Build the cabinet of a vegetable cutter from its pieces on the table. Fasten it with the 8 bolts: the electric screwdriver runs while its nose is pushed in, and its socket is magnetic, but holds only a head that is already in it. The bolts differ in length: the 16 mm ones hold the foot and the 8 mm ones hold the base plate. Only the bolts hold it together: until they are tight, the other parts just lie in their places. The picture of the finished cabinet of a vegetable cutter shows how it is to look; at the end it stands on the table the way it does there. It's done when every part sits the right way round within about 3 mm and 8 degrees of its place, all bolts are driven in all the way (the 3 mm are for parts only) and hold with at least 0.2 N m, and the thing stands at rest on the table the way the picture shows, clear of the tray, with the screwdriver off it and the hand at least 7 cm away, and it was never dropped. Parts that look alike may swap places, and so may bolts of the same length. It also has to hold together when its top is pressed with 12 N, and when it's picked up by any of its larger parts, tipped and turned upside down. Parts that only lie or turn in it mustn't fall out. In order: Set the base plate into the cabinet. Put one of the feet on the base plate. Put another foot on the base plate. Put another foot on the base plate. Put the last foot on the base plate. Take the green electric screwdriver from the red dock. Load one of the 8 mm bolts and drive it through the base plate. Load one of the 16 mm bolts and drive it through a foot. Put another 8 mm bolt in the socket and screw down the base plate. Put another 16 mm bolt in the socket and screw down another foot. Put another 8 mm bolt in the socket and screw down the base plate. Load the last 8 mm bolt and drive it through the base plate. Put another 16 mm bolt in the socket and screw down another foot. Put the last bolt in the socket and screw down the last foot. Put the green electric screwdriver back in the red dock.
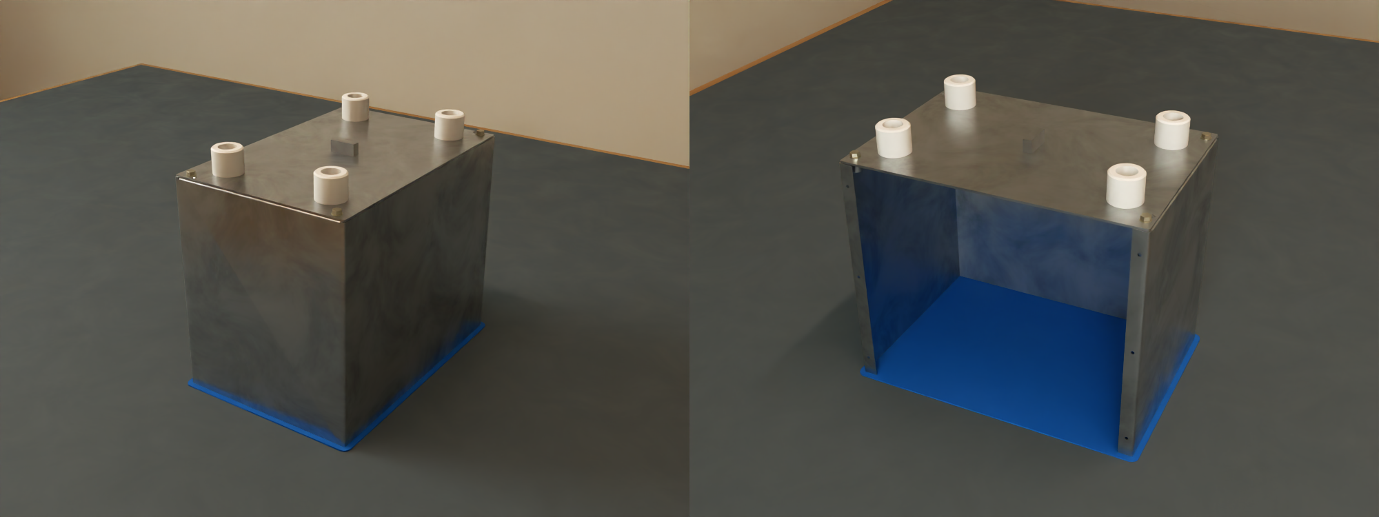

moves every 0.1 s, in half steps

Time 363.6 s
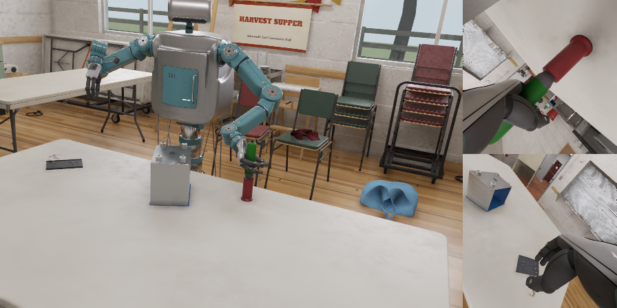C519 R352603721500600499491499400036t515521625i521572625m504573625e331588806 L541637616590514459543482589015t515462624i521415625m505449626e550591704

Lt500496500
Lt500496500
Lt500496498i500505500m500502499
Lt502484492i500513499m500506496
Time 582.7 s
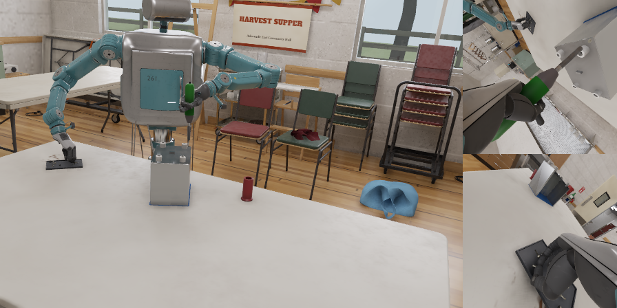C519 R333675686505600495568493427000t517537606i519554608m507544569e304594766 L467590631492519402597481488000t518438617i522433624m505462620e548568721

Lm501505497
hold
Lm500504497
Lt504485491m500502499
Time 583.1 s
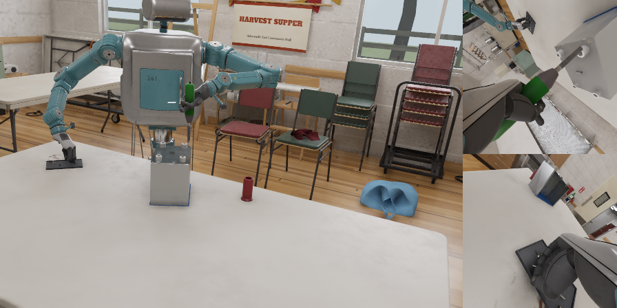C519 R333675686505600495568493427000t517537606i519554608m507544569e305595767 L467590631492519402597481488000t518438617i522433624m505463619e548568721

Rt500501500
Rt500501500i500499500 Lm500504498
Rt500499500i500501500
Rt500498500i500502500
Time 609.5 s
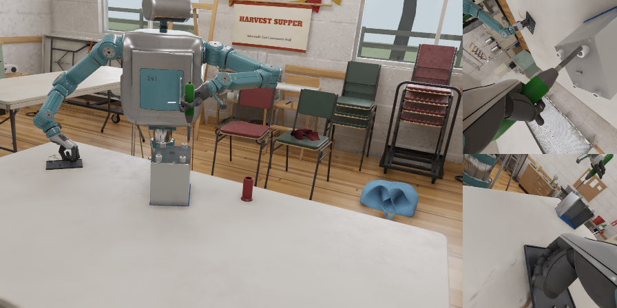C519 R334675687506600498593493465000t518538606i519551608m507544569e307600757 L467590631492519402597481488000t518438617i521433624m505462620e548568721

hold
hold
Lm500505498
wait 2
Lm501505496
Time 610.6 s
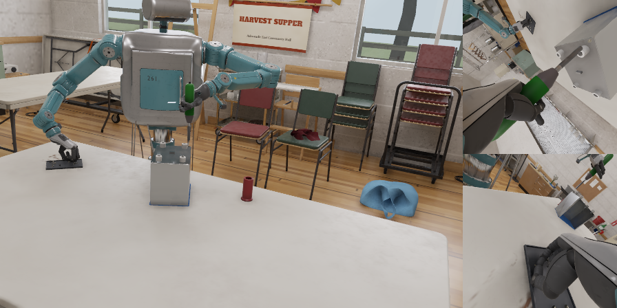C519 R334675687506600498593493465000t518538606i519551608m507544569e307600757 L467590631492519402597481488000t518438617i521433624m505462620e548568721

Lm501505497
hold
hold
Lm500504497
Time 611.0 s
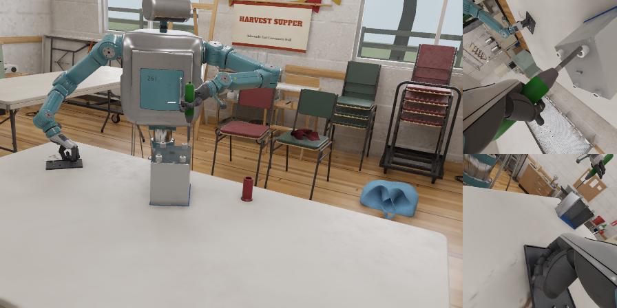C519 R334675687506600498593493465000t518538606i519551608m507544569e307600757 L467590631492519402597481488000t518438617i521433624m505462620e548568721

Lm500504498
hold
Lm501505497
hold
hold
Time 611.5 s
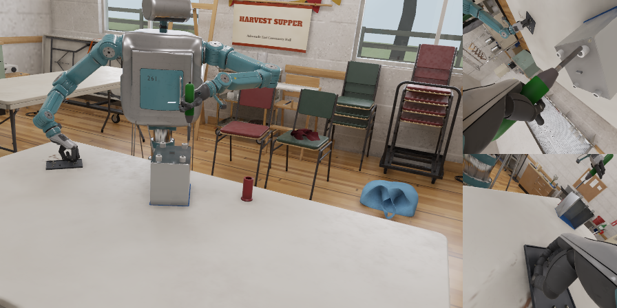C519 R334675687506600498593493465000t518538606i519551608m507544569e307600757 L467590631492519402597481488000t518438617i521433624m505462620e548568721

Lm500504498
Lm500503498
Lm500504498
hold
Lm501505497
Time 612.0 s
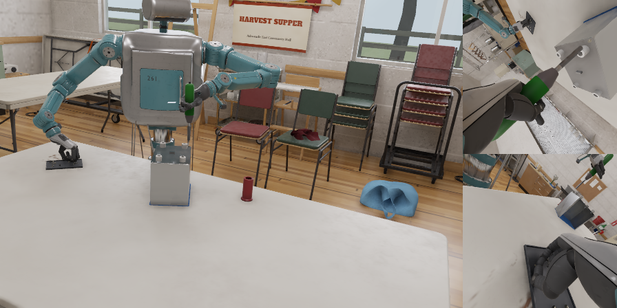C519 R334675687506600498593493465000t518538606i519551608m507544569e307600757 L467590631492519402597481488000t518438617i521433624m505462620e548568721

hold
hold
Lm500504498
hold
hold
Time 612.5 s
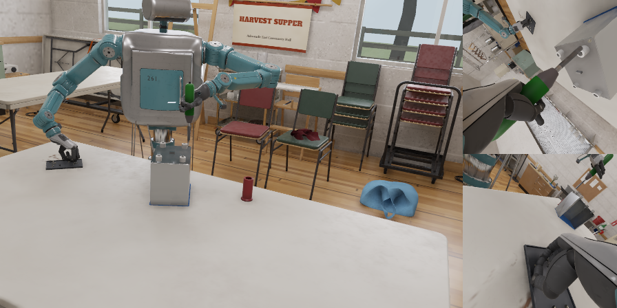C519 R334675687506600498593493465000t518538606i519551608m507544569e307600757 L467590631492519402597481488000t518438617i521433624m505462620e548568721

Lm501505497
hold
hold
Lm500504498
hold
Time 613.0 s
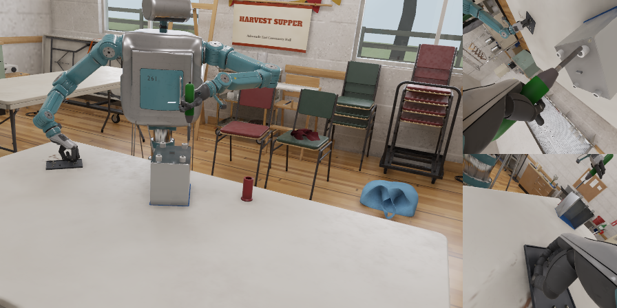C519 R334675687506600498593493465000t518538606i519551608m507544569e307600757 L467590631492519402597481488000t518438617i521433624m505462620e548568721

hold
Lm501505496
R500490500 L492504501508498501500
R502474500 L478510498521496504500m501505497
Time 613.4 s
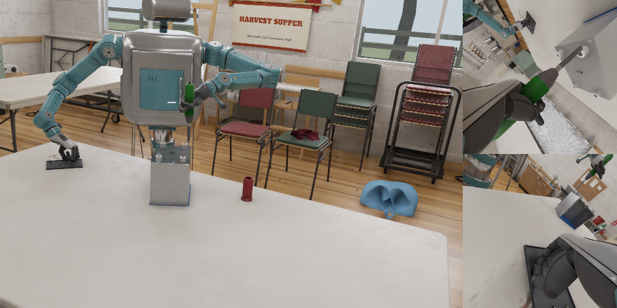C519 R334674687506600498593493465000t518538606i519551608m507544569e306600758 L466591631492521403598481488000t518438617i521433624m505463619e548568721

R512460499500496500500 L468516498531496507500m500503499
R530452497500492500500 L464520498535496508500
R550450494500486500500 L462522498537494510500
R562450493500482500500 L461522496537494510500m500504497
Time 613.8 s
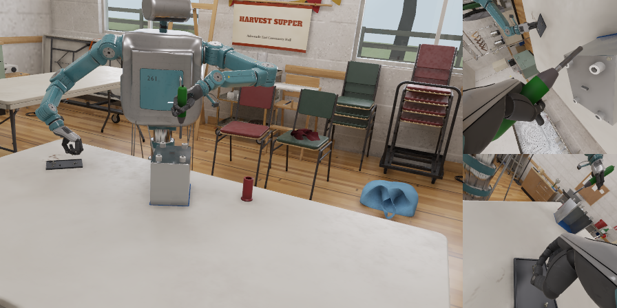C519 R338666686506600498595494469000t518538606i519551608m507544569e303596757 L460595631493540408599488488000t518438617i521433624m505462620e543566713

R565452491500482500500 L461520496535494508500m501505497
R566452493500482500500 L462520498535494508500
R568452493500482500500 L462520498537494510500
R568452493500482500500 L463520496537494510500m500503498
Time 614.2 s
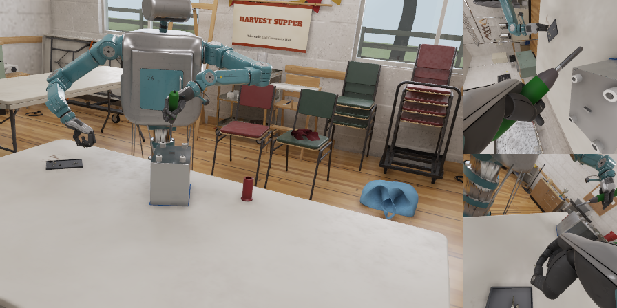C519 R354654684505600499599495484000t518538606i519551608m507544569e303596751 L451602631494564424600499491000t518438617i521433624m505462620e535565705

R565452491500482500500 L463520494535496508500
R565452491500482500500 L463522496535496508500
R565452491500480500500 L463520496535494508500m500505497
R566452493500480500500 L463520496535494510500
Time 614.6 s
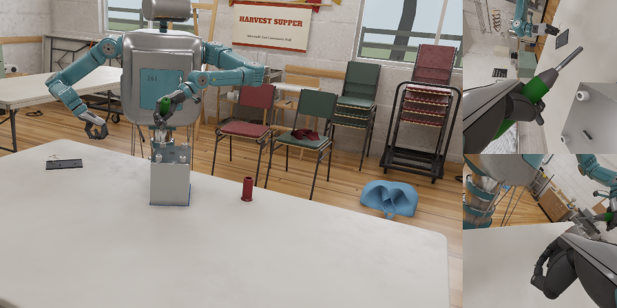C519 R368644682504600500600496498000t518538606i519551608m507544569e305598740 L443608630492581442600506495000t518438617i521433624m505462620e527564698

R565452491500482500500 L463520494535494510500
R565454491500482500500 L463522494535494510500
R566454493502482500500 L463522494535494508500
R566452493502482498500 L463526496535494508500
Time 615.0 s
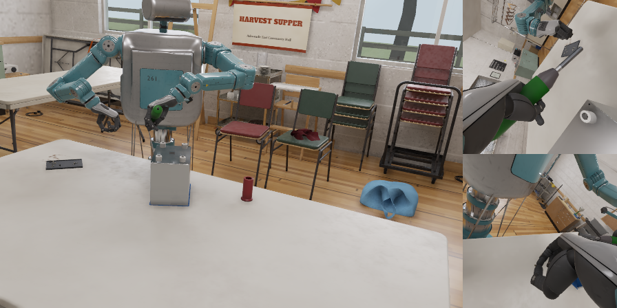C519 R382634680504600501599496511000t518538606i519551608m507544569e312602727 L435613630488593464599513502000t518438617i521433624m505462619e517567693

R566452493500482498500 L463524494535494510500
R566452493500482500500 L463524496535494510500
R566452493500482500500 L465522508529496507500
R564454493500482500500 L467518526519496504500e479506496
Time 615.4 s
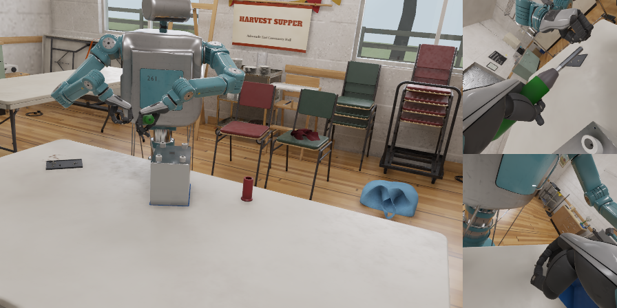C519 R394625679504600501597496523000t518538606i519551608m507544569e323604713 L427618630483598485598518509000t518438617i521433624m505462619e506572689

R554460494500484500500 L474514539510498503500
R544466495500486500500 L481510544
R528480497 L490506533
R512492499 L496500515
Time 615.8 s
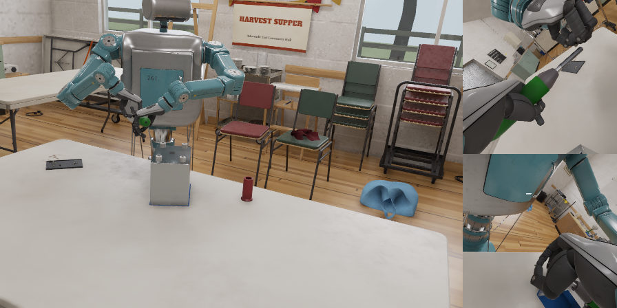C519 R405617678503600502594497534000t518538606i519551608m507544569e333602703 L422622639482598492598519511000t518438617i521433624m505462619e507573690

hold
hold
Lm500504498
hold
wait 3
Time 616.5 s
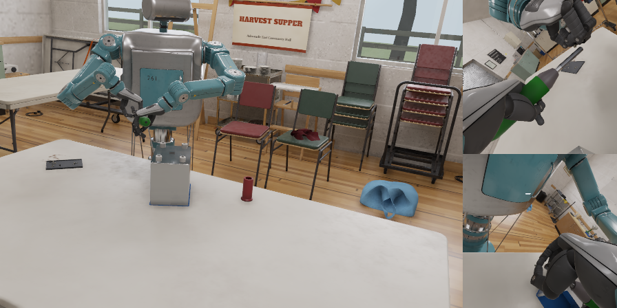C519 R406617678503600502594496534000t518538606i519551608m507544569e333602703 L422622639482598492598519511000t518438617i521433624m505462620e507573690

hold
hold
Lm501505497
hold
hold
Lm500503499
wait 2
Lm501505497
Lm501506496
hold
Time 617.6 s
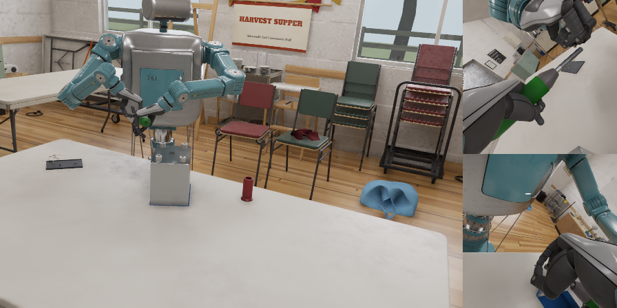C519 R406617678503600502594496534000t518538606i519551608m507544569e333602703 L422622639482598492598519511000t518438617i521433624m505462620e507573690

Lm500504498
hold
hold
Lm501505497
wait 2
Lm500504497
Lm500503498
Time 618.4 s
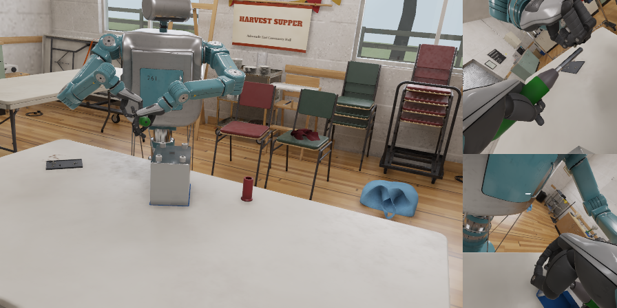C519 R406617678503600502594496534000t518538606i519551608m507544569e333602703 L422622639482598492598519511000t518438617i521433624m505462620e507573690

hold
Lm500505497
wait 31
R500500500500498498500 L498496500
R500500500501494492500 L493494495
